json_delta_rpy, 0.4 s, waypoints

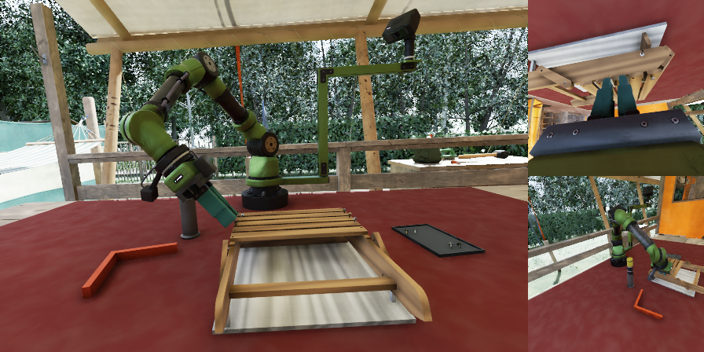R 425 -53 98, -3 63 -77, -100 -5 0, 12. Camera 864 39 243, -99 -4 -16, -4 100 -5

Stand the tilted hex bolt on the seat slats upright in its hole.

{"arm": {"position": {"x": -22.3, "y": 15.5, "z": 14.9}, "rotation": {"roll": -18.7, "pitch": -0.6, "yaw": -4.5}}}
